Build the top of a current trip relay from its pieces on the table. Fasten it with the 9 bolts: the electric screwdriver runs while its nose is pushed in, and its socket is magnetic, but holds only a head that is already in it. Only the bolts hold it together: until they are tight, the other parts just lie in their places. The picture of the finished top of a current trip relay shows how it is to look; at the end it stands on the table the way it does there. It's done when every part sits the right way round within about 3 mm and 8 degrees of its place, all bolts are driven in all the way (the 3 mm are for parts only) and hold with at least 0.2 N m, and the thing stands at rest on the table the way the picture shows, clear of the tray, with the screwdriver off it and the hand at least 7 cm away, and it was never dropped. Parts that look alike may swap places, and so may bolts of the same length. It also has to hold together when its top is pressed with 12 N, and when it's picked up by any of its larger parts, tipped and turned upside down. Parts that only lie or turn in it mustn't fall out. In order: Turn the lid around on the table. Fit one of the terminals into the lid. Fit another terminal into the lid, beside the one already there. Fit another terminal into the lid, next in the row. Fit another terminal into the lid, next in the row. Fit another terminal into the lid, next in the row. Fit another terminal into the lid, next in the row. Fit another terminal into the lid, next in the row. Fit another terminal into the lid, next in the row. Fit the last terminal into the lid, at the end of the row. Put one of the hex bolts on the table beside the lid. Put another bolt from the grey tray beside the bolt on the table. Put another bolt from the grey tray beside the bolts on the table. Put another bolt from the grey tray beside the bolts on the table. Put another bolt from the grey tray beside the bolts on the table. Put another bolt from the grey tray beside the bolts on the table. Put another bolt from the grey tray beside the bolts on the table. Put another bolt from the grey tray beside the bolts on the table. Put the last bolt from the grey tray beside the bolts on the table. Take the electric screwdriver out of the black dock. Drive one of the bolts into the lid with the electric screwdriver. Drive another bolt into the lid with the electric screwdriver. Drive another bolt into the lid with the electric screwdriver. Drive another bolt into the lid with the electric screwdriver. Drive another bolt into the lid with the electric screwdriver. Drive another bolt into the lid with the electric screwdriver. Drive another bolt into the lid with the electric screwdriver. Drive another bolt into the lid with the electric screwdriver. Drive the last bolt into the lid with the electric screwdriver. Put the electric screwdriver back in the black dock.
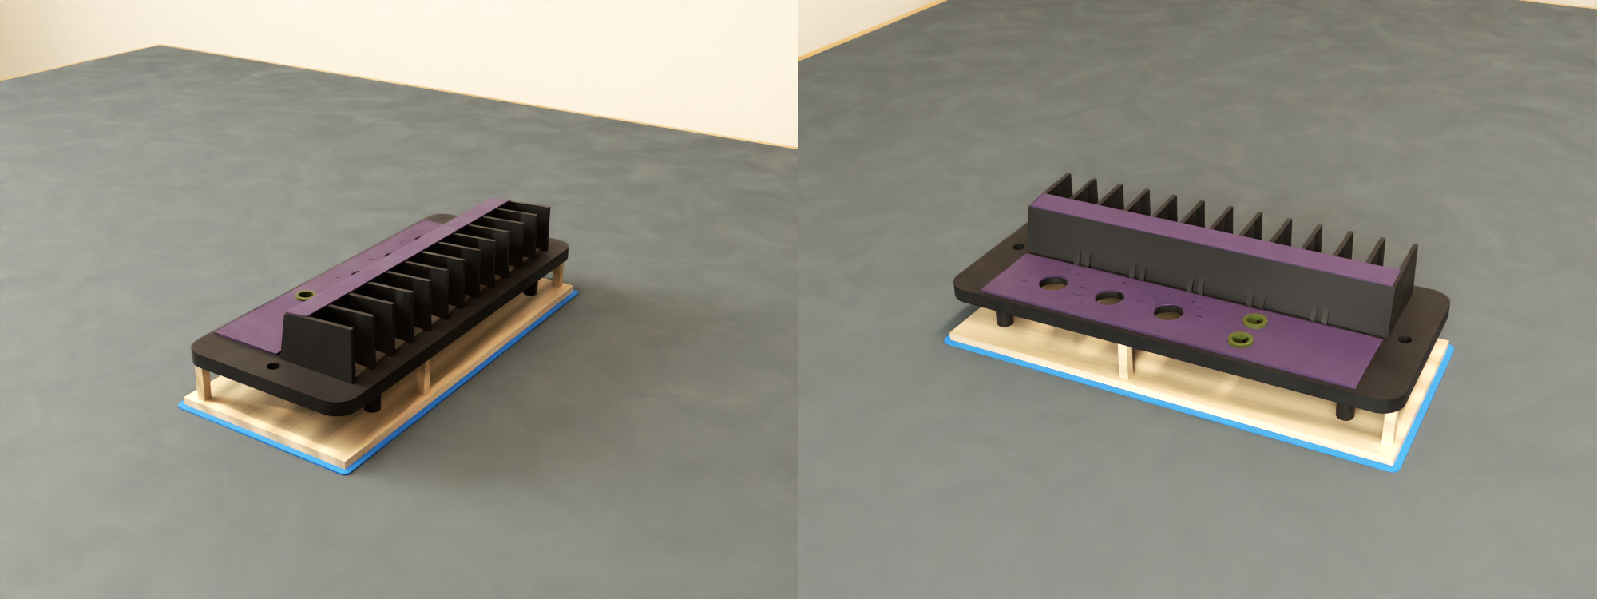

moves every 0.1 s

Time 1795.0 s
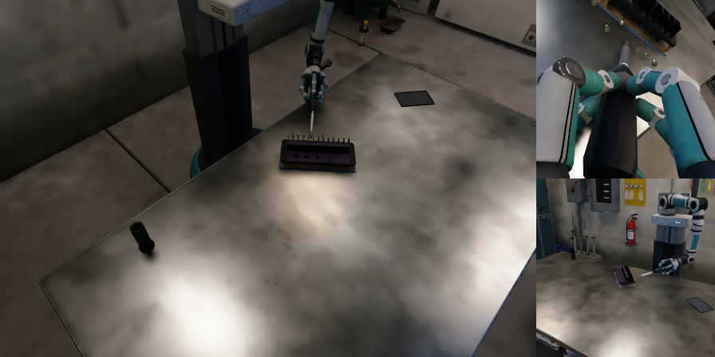C549 R544726555492532406406530518026t500478643i515495643m505516642r482515644l475489645e554605614

R497498490500501499500t499524484r520466469
R497498491t499524484
R498499490500500500500t499524484
R498499490t499524484
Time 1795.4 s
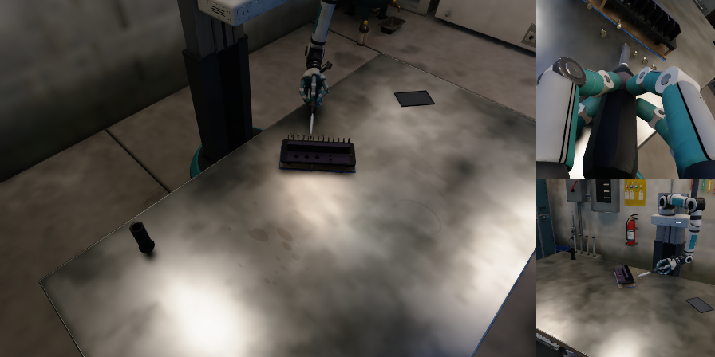C549 R544726550492533406406530518026t500478643i515495643m505516642r481515644l475489645e555605610

R497498490t499524484
R496498490t499524484
R497498489t499524484
R497499489t499524484
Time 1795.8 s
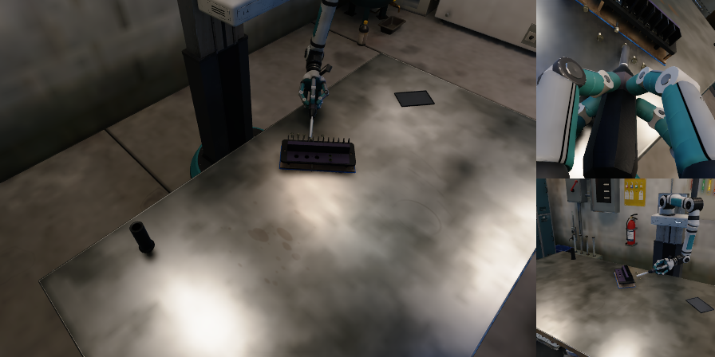C549 R543726545492533406406530518026t500478643i515495643m505516642r481515644l475489645e556605605

R497499489t499524484
R497499489t499524484
R498499489t499524484
R498499491t499524484
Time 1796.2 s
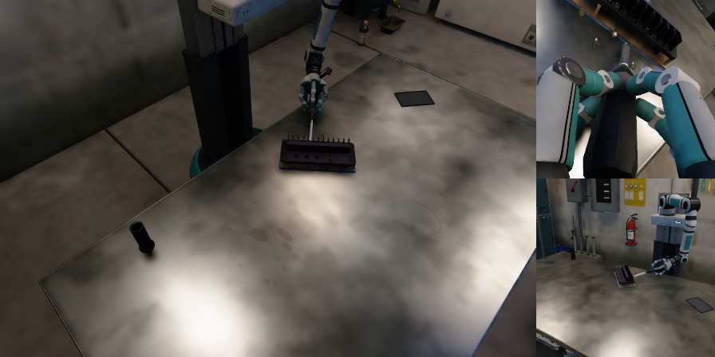C549 R543727540492533406406530518026t500478643i515495643m505516642r481515644l475489645e556605600

R498498493t499524484
Rt499524484l538517468
R499498498t499524484
R499496499502500499500t499524484
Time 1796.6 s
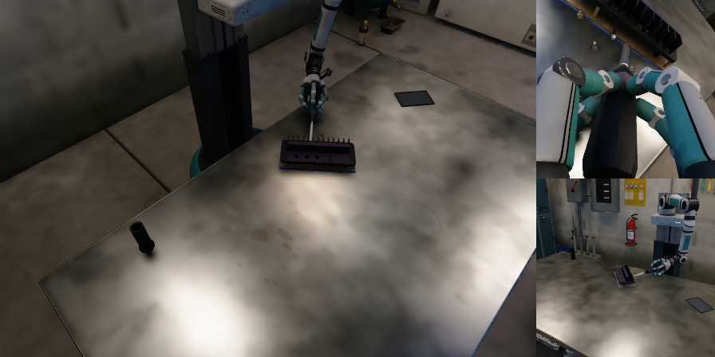C549 R543726539492533406406530518026t500478643i515495643m505516642r481515644l475489645e556605598

R499491501505500499500t499524484l538518468
R499484502510500499500t498524484
R499478502515500498500t498524484m490474480
R499478501515500498500t498524484
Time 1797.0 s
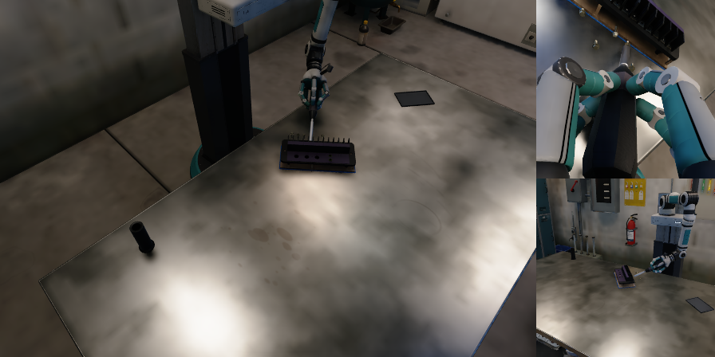C549 R543721539493546411407528522026t500478643i515495643m505516642r481515644l475489645e555591595

R499482499513500498500t498524484
R499489499508500499500t498524484
R499494499t498524484
Rt498524484
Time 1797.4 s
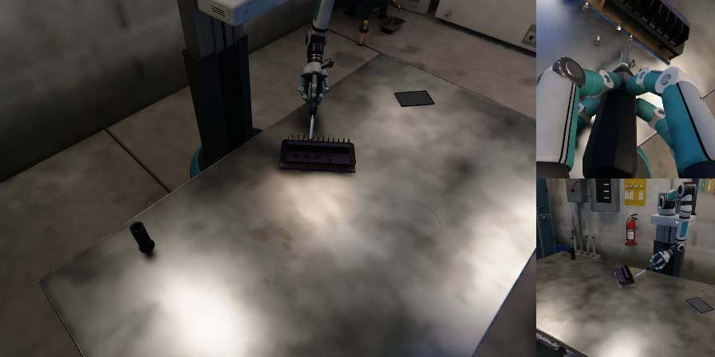C549 R543717539494557418407526525026t500478643i515495643m505516642r481515644l475489645e552580590

Rt498524484
Rt498524484
Rt498524484
Rt498524484
Rt498524484
Rt498524484
Rt498524484
Rt498524484
Rt498524484
Rt498524484
Rt498524484
Rt498524484
Rt498524484
Rt498525484
Rt498525483
Rt498524483
Rt498524483
Rt498524484
Rt498524484
Rt498524484
Rt498524484
Rt498524484r521467469
Rt498524484
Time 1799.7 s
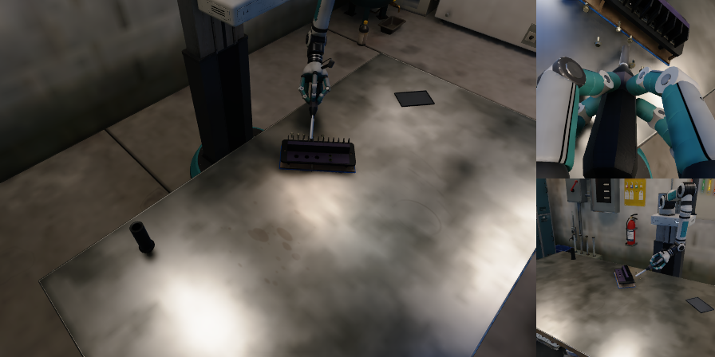C549 R543717539494556418407526525026t500478643i515495643m505516642r481515644l475489645e552580590

Rt498524484
Rt498524484
Rt498524484
Rt498524484
Rt498524484
Rt498524484
Rt498524484
Rt498524484
R497498499t498524484
R495497496501499499500t498524484
R493496493501497499500t498524483
R491496491501496499500t498524483
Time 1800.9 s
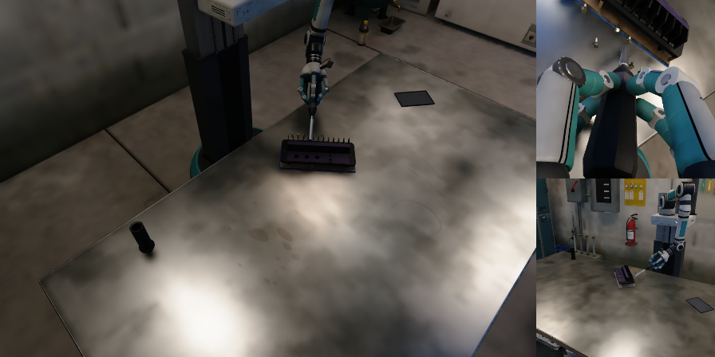C549 R542716538495557418407527525026t500478643i515495643m505516642r481515644l475489645e551579588

R492497491500496499500t498524483
R495498493t498524484
R497499496500499500500t498524484
R498499497t498524484
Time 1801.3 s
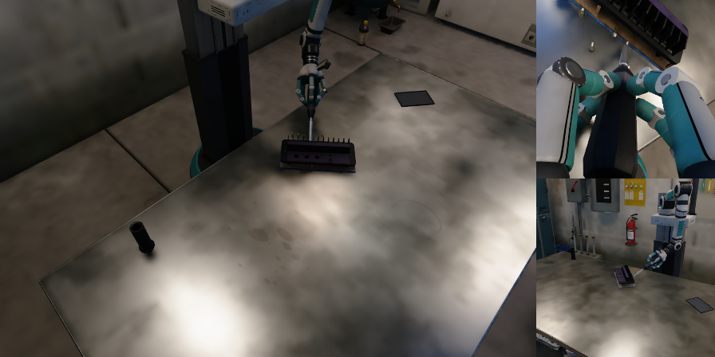C549 R540716534499558418406527520026t500478643i515495643m505517642r481515644l475489645e551579584

R499498498t498524484
R499498499t498524484
Rt498524484
Rt498524484
Rt498524484
Rt498524484
Rt498524484
R499499499t498524484m490474481
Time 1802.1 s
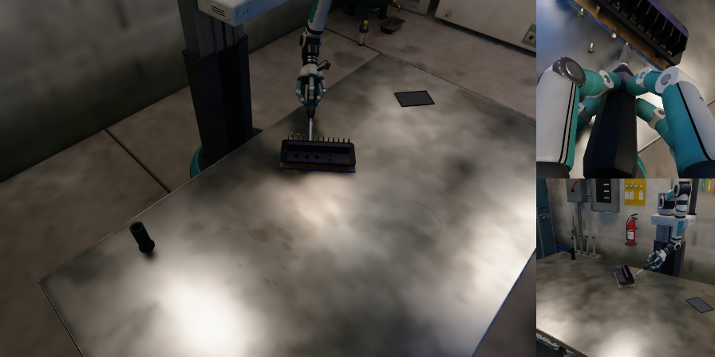C549 R540716534499558418406527520026t500478643i515495643m505517642r481515644l475489645e551579583

Rt498524484
R499499498t498524484
R498500498t498524484
Rt498524484
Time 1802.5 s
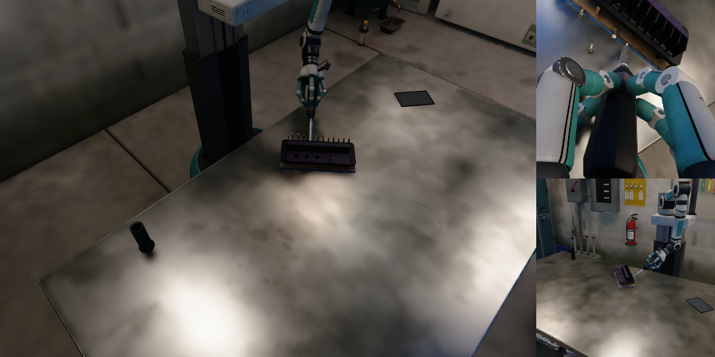C549 R540716533499558418406527520026t500478643i515495643m505517642r481515644l475489645e550579583

R499500498t498524484
Rt498524484
Rt498524484
Rt498524484
Rt498524484
Rt498524484
Rt498524484
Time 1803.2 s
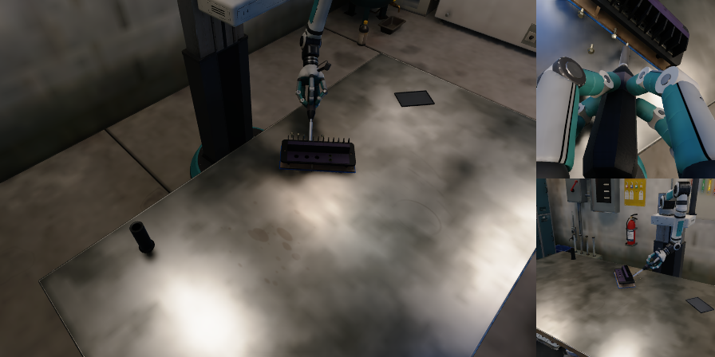C549 R540716533499558418406527520026t500478643i515495643m505517642r481515644l475489645e550579583

Rt498524484
Rt498524484
Rt498524484
Rt498524484
Rt498524484
Rt498524484
Rt498524484
Rt498524484
Rt498524484
Rt498524484
Rt498524484
Rt498524484
Rt498524484
Rt498524484
Rt498524484
Rt498524484
Rt498524484
Rt498524484
Rt498524484
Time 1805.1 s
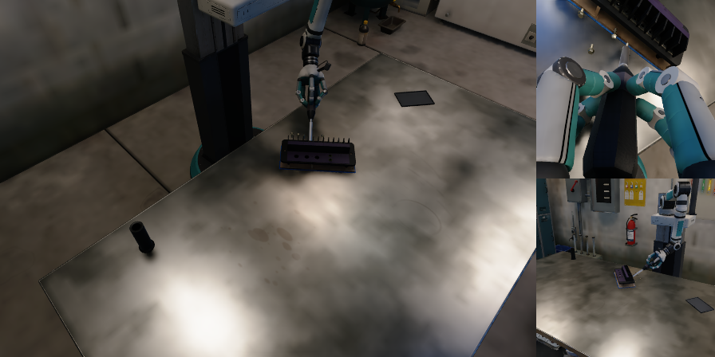C549 R540716533499558418406527520026t500478643i515495643m505517642r481515644l475489645e550579582

Rt498524484i472508478
Rt498524484
Rt498524484
Rt498524484
Rt498524484
Rt498524484
Rt498524484
Rt498524484
Rt498524484
R498499499t498524484
R498499500t498524484
R498500502499500500500t498524484
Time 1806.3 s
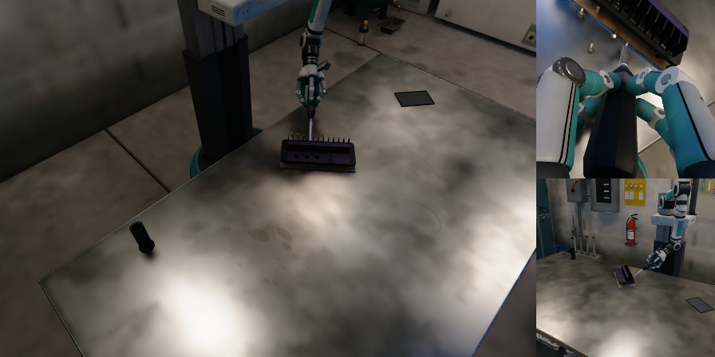C549 R540716533499558418406527520026t500478643i515495643m505517642r481515644l475489645e550579583

R499502504497500500500t498524484
R500504506495500500500t498524484
R500507507494500500500t498524484
R499509506493500500500t498524484
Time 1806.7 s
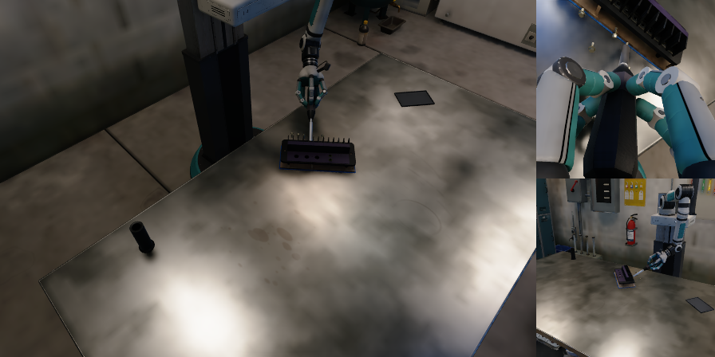C549 R540718535499553415406528519026t500478643i515495643m505517642r481515644l475489645e553585587

R499509506493500500500t498524484
R499507505494500500500t498524484
Rt498524484
R499500500t498524484
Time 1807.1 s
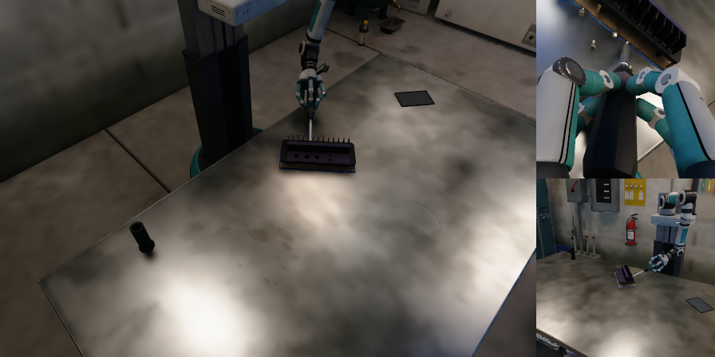C549 R540722537499546411406529516026t500478643i515495643m505517642r481515644l475489645e555592592

R498499498500500500500t498524484
Rt498524484
R499499499t498524484
R499500498t498524484
R499500497t498524484
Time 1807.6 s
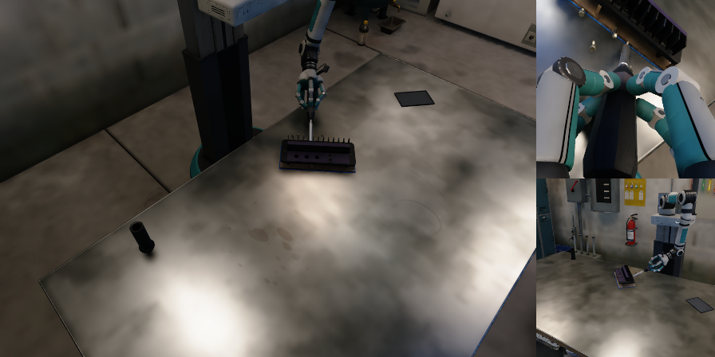C549 R540722537499546411406529516026t500478643i514495643m505517642r481515644l475489645e555593591

R498500496t498524484
Rt498524484i473508479
R498499497t498524484
R499498497t498524484
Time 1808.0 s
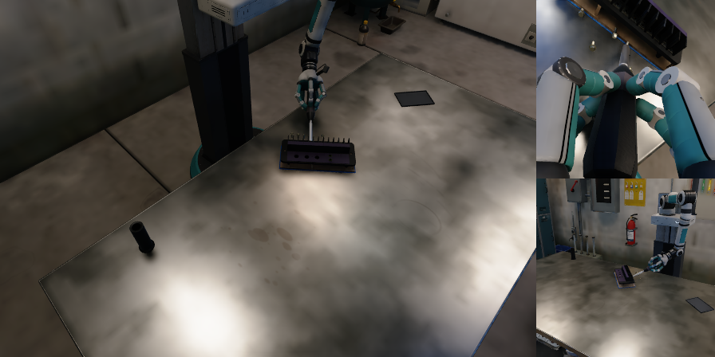C549 R540722536499546411406529516026t500478643i514495643m505517642r481515644l475489645e555593591

R498497496t498524484r521467470
R498497496t498524484
R498497497t498524484
R499497497t498524484
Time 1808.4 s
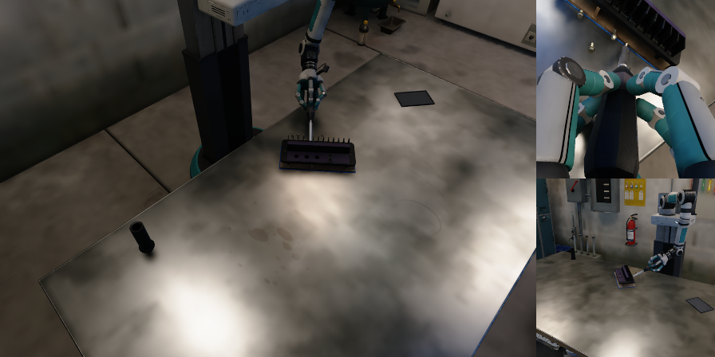C549 R540721536499546411406529516026t500478643i515495643m505517642r481515644l475489645e555591590

R499497497t498524484
R499496497t498524484
R498496496t498524484
Rt498524484r520467471
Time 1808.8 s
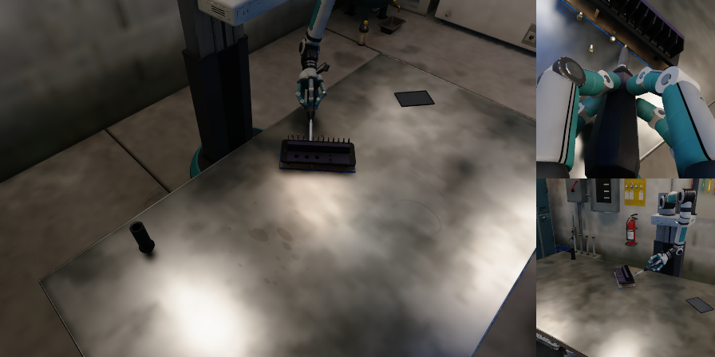C549 R540720535499546411406529516026t500478643i515495643m505517642r481515644l475489645e554590590

R498498497t498524484
R498497497t498524484
Rt498524484
R498498497t498524484
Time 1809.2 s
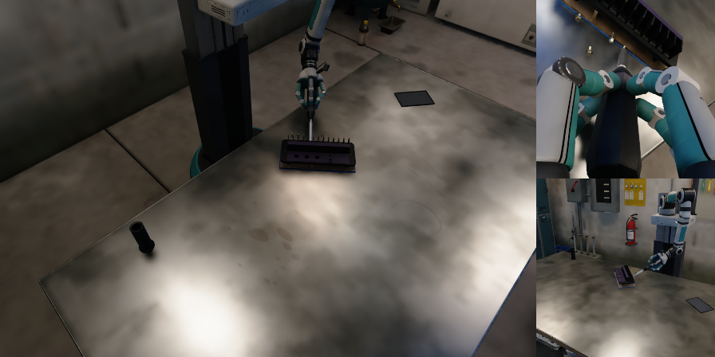C549 R540719535499546411406529517026t500478643i515495643m505517642r481515644l476489645e554589589

Rt498524484r520468472
R499499497t498524484i472508478
R499500498t498524484
R499500499t498524484
R499499501t498524484
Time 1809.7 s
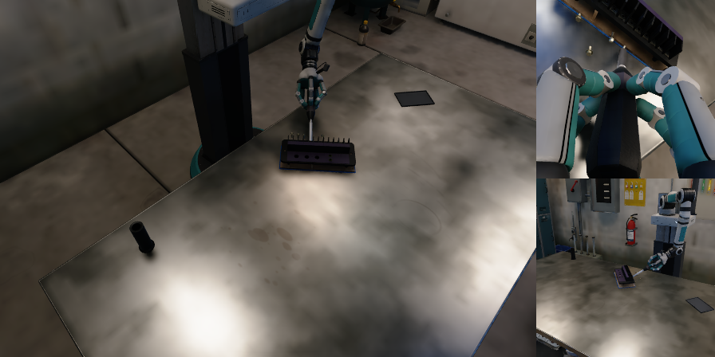C549 R540719535499547412406529517026t500478643i515495643m505517642r481515644l476489645e554589589

R499497502500500500500t498524484
R499494504502500500500t498524484r520467471
R499491506504500500500t498524484
R499490508506500499500t498524484r521466469
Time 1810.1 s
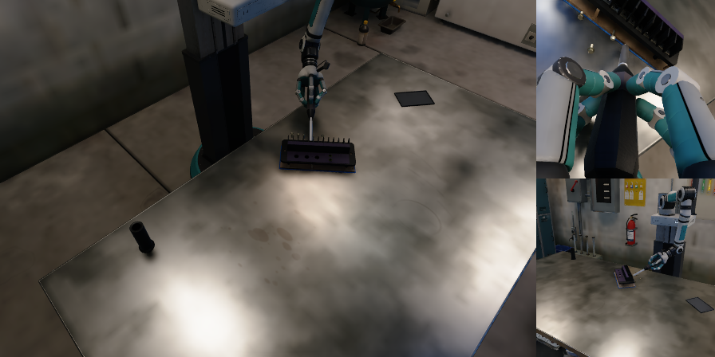C549 R540718537499550413406528517026t500478643i515495643m505517642r481515644l475489645e553586590

R499490508507500499500t498524484
R499492507506500499500t498524484r521467470
R499495506t498524484
R499498505t498524484
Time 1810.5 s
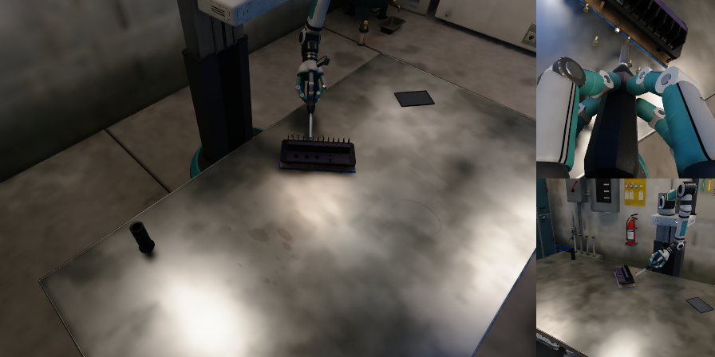C549 R540715540499556417406528520026t500478643i515495643m505517642r481515644l475489645e551579591

Rt498524484
Rt498524484
Rt498524484
Rt498524484
Rt498524484
Rt498524484
Rt498524484
Rt498524484
Rt498524484
Rt498524484
Rt498524484
Rt498524484
Rt498524484
Rt498524484
Rt498524484
Rt498524484
Rt498524484l538517469
Rt498524484
Rt498524484r521466469
Rt498524484
Rt498524484
Rt498524484r520467470
Rt498524484
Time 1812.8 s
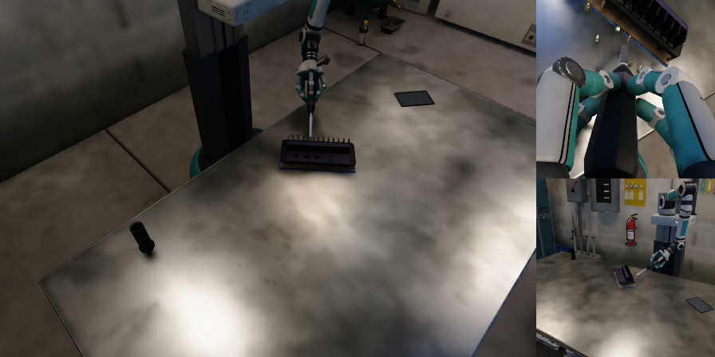C549 R540715541499556417406528520026t500478643i515495643m505517642r481515644l475489645e551579592

Rt498524484
Rt498524484r521466469
Rt498524484
Rt498524484
Rt498524484r520467470
Rt498524484
Rt498524484
Rt498524484r521466469
Rt498524484
Rt498524484
Rt498524484r520467470
Rt498524484
Rt497524484
Rt497524484r521466469
Rt497524484
Rt497524484
Rt497524484r520467470
Rt497524484
Rt497524484
Rt497524484r521466469
Rt497524484
R499498497500501500500t497524484
R499499493501501501500t497524484r520467470
R499499489t497524484
R498499487501501500500t497524484
